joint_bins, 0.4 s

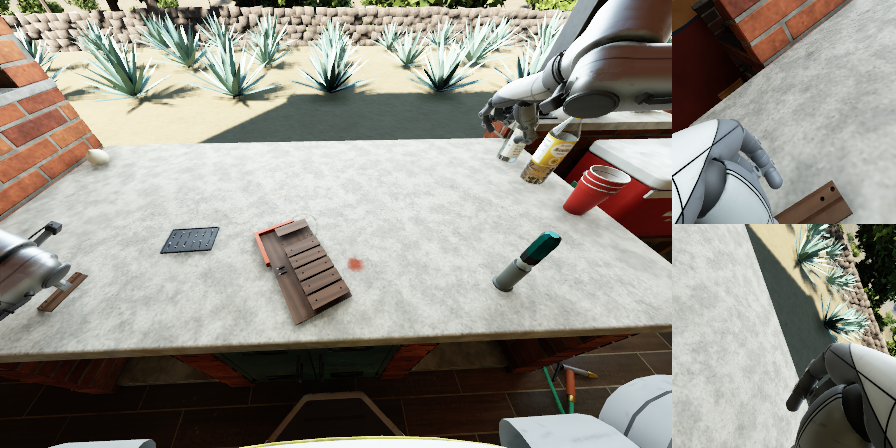R joints 121 94 -114 123 72 -54 27, 619 -408 317, 17 -39 -91, 91 42 0, 30, tips 14 19 122, 16 83 124, 7 47 80, -11 44 71. L joints -10 69 4 111 31 -92 95, 446 695 32, 7 -1 -100, -17 -99 0, 26, tips 15 -21 122, 17 -80 123, 7 -47 80, -11 -43 71. Torso joints 607. Base. Camera 134 -3 547, 69 -3 -72, -4 -100 0

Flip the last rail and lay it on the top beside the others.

128 128 128 128 128 128 128 73 128 128 128 128 128 128 128 128 128 128 128 128 129 124 118 122 121 136 132 64 128 128 128 128 128 128 128 128 128 128 128 128 128 128 128 128
